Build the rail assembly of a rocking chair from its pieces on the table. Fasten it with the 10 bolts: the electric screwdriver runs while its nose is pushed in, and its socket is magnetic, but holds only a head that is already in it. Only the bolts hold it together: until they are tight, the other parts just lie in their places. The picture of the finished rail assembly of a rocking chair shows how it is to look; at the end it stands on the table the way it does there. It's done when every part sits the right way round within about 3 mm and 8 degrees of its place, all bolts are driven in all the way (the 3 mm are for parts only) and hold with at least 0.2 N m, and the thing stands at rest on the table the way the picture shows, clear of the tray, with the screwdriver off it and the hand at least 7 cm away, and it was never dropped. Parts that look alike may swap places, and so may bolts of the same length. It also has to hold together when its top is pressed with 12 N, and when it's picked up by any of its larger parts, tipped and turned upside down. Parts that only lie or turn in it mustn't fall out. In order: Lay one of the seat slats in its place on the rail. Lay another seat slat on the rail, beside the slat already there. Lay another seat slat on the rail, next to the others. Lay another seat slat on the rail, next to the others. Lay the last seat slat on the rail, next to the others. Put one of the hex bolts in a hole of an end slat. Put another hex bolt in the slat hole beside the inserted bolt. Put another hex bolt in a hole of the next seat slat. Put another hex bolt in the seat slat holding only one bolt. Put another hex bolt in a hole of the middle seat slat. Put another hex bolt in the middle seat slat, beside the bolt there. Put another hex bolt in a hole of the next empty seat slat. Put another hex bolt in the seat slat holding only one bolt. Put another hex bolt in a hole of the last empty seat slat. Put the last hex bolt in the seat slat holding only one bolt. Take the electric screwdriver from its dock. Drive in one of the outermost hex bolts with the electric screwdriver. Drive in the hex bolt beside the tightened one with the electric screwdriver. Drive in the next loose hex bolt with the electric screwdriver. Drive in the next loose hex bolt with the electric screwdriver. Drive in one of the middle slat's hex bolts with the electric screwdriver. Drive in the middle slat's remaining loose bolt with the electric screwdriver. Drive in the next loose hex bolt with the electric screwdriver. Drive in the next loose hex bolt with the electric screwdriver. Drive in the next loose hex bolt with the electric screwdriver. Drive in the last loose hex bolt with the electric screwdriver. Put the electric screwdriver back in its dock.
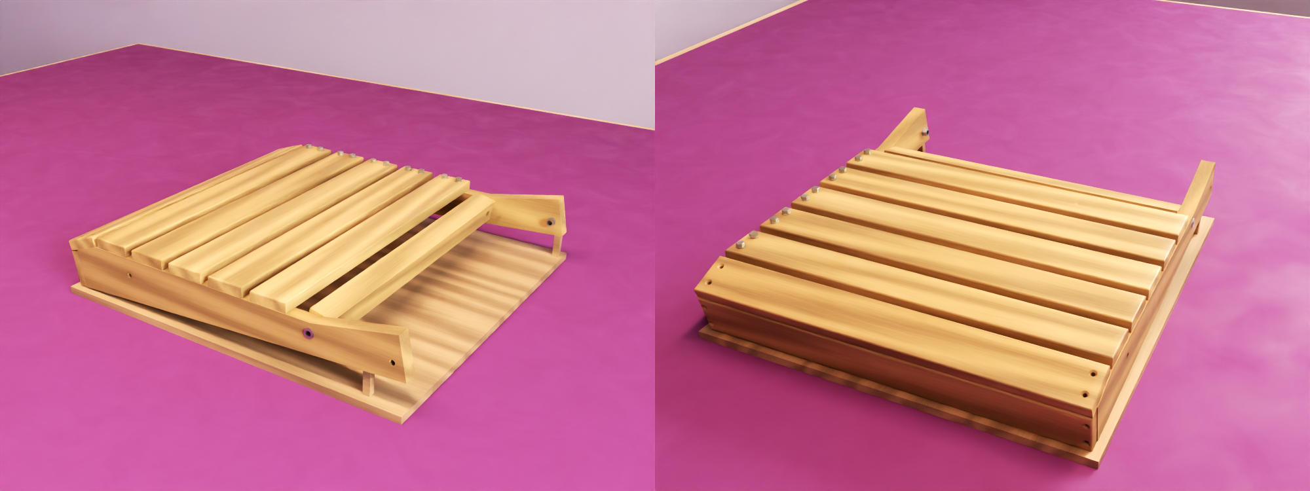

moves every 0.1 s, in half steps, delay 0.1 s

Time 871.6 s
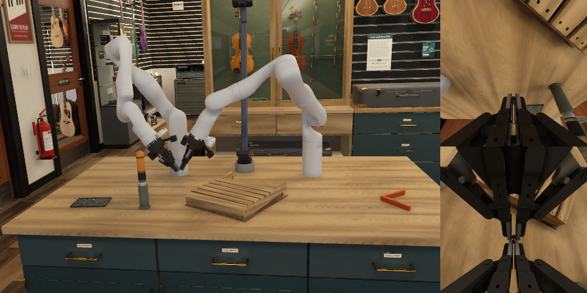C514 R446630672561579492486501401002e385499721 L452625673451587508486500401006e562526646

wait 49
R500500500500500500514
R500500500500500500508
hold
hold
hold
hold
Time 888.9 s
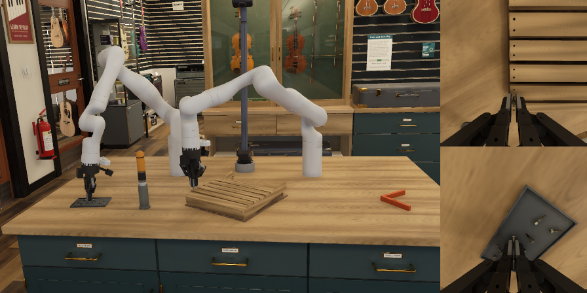C514 R353653655487599492550500413002e380509705 L466636644501600499578499438006e541536653

L503502501
L501500502
R499504498 L500500500
L499500498
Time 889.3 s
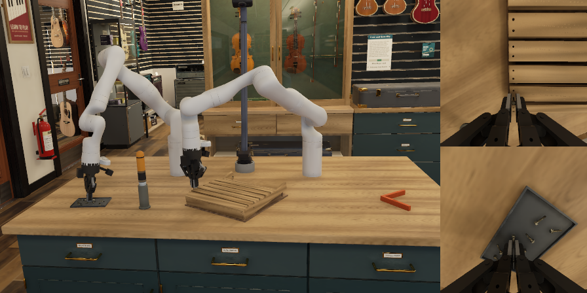C514 R353653655487599492550500413002e380509705 L466637644501600499578499438006e541535653

hold
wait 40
R500500500 L500502500
R501494502 L499504498
R503480501 L498506496
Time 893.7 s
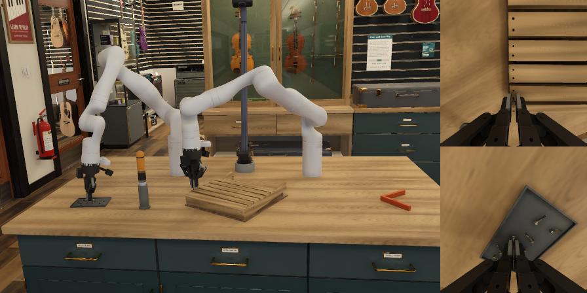C514 R353653655488599493550500413002e380509705 L466637644501600499578499438006e541536653

R507458501499502498500
R521442504499504494500 L499502498500500500508
R552442509500510485500 L500502500
R585450513500516476500
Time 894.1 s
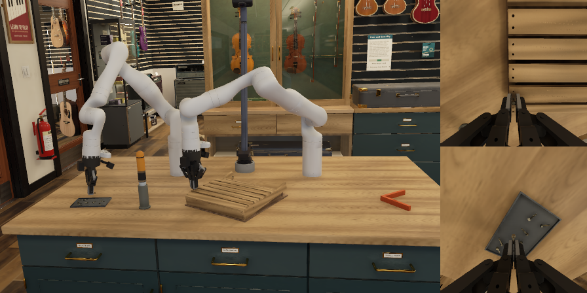C514 R359642656492599492547497412002e384503713 L466638643501600499578499438007e541537653

R600460517500520471500
R602466518499520468500
R605472519501520467500e505486535
R607476520502520466500
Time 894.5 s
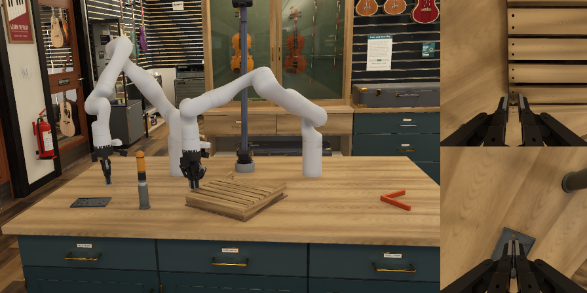C514 R377636659508599492534489407002e386499719 L466638643501600499578499438014e541537653

R609480519504520465500 L500498500
R607482520504522465500 L498494501
R609482519504522465500 L498482501
R610484521507520466500 L498472501500502500500
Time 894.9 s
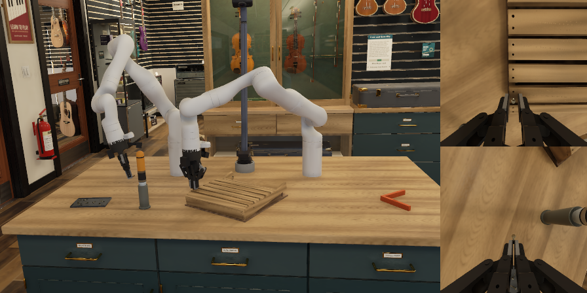C514 R402631664532594491514486402002e387497725 L466636643501600499578499438014e541536653

R610486521507518466500 L496460506502506504500
R610490521509520465500 L495458513501514506500
R612496520510520465500 L491468519500522511500
R610500521510518465500e467524491 L488484527500530515500
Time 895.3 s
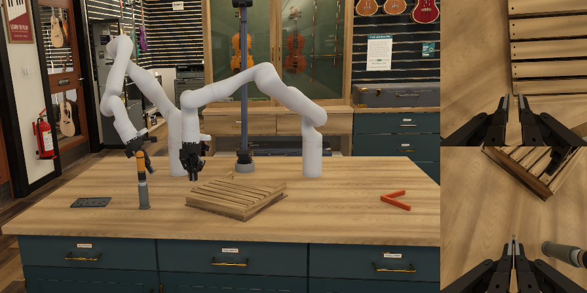C514 R425629668552585491498491400002e384499726 L464628646496600500572503431014e544531654

R604504521509516467500 L490494531501532517500
R590506519509514472500 L487490530499532518500
R566506514508510479500 L488492532497534519500e534488483
R542504510505508487500 L490494531497534519500
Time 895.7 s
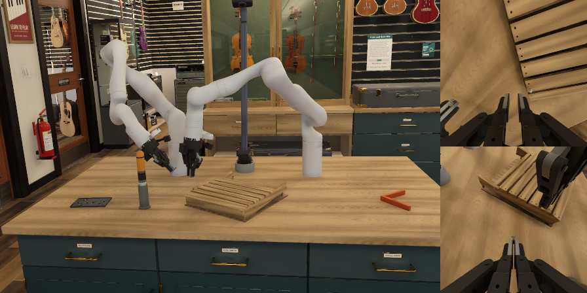C514 R444630672567574491487499401002e376505723 L462627653484599501552510415014e551528651

R521502504 L488490532497532519500
L489492534495532518500
R500500500 L489494534495532518500
L487492530493532518500
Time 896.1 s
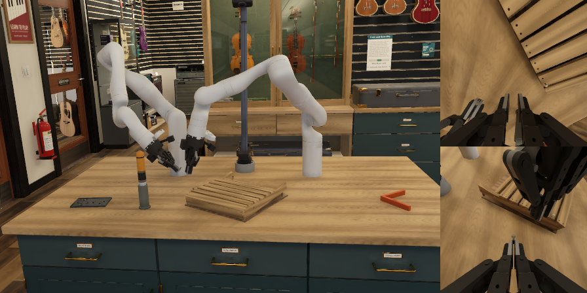C514 R446630672568572490485500401002e375506723 L459625660472596503529512405014e557525649

L486490528491530519500
L488490532491530519500
L489490529491530519500
L490494526490530517500
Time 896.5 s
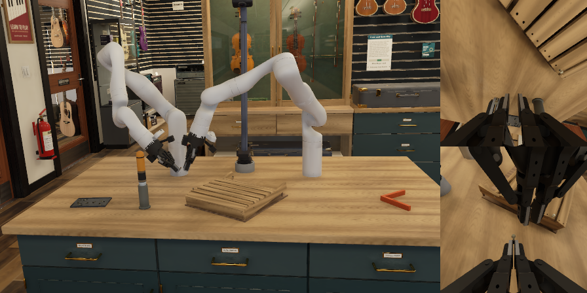C514 R446630672568572490485500401002e375506723 L457623666461592505509509401014e561524648

L490494526490528517500
L490494526489524516500
L492494517492518512500
L494496511497510508500
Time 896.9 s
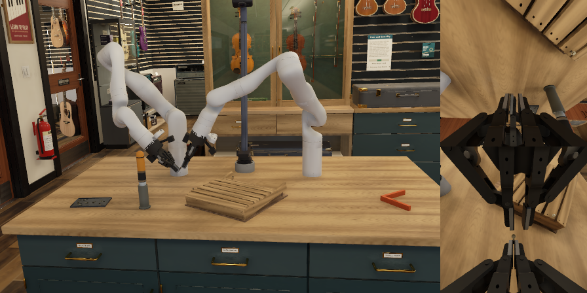C514 R446630672568572490485500401002e375506723 L455622671451587506489501401014e564523646

L499500503499504503500
hold
L500500500
hold
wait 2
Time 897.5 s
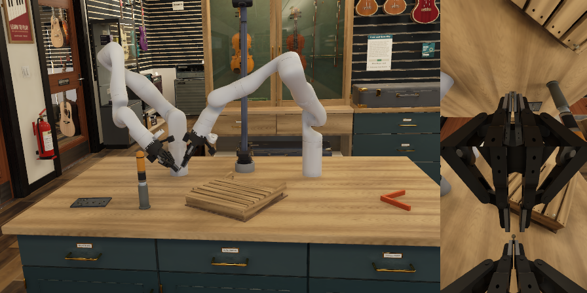C514 R446630672568572490485500401002e375506723 L454621672450586507486500401014e565523646

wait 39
L498502501
L496508502
L495512504
L495512504
L495510502
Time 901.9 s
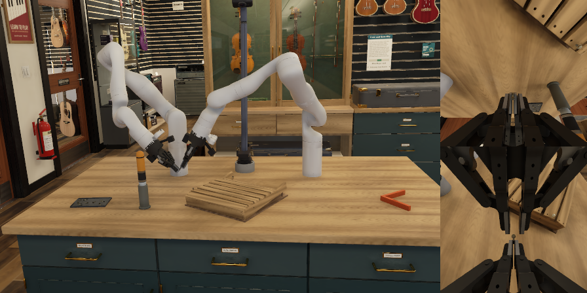C514 R446630672568572490485500401002e375506723 L454623672450586507486500401014e564524646

L496510500
L496506500
L496504502
hold
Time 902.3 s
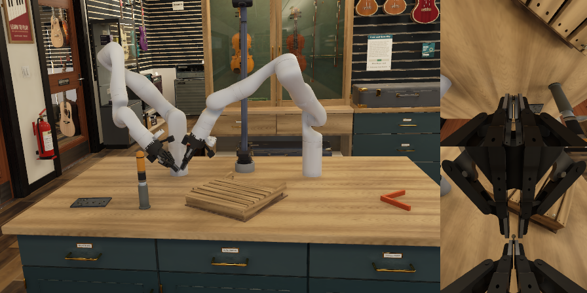C514 R446630672568572490485500401002e375506723 L453625673450586507486500401014e562525646

hold
hold
L500500500500500500492
hold
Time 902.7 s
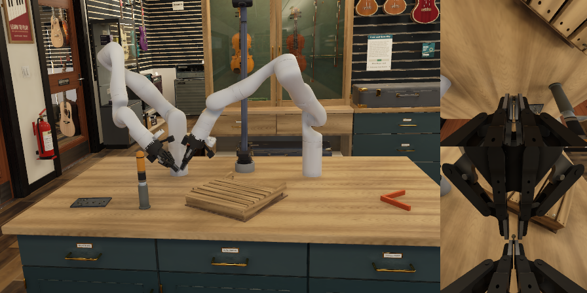C514 R446630672568572490485500401002e375506723 L453625673450586507486500401014e562525646

hold
hold
hold
L500500500500500500497
hold
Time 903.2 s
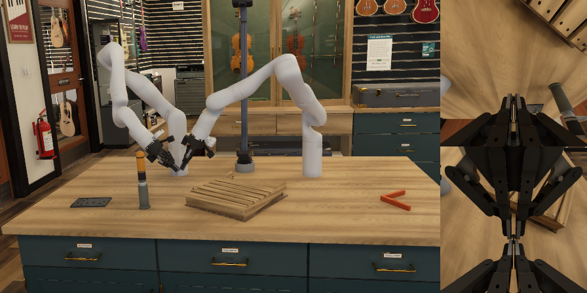C514 R446630672568572490485500401002e375506723 L453625673450586507486500401006e562525646

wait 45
R500500500500500500514
R500500500500500500508
hold
hold
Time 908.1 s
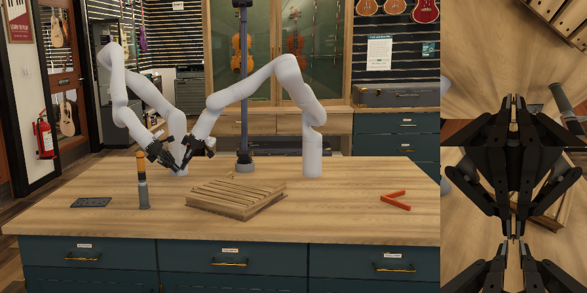C514 R446630672568572490485500401019e375506723 L453625673450586507486500401006e562525646

hold
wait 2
R496494500
R487486501500500500496
R464478503502502504500 L504494498
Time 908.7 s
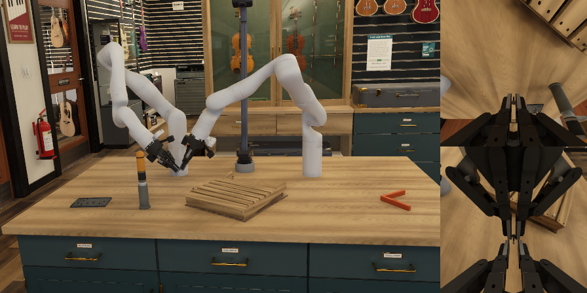C514 R446630672568572490486500401014e375506723 L453625673450586507486500401006e562525646

R439472505506502508500 L508484499
R415478505509506516506 L515474493501494497500
R398494506514508522500 L518470487507486490500
R389508506516510526500 L519472478511478486500
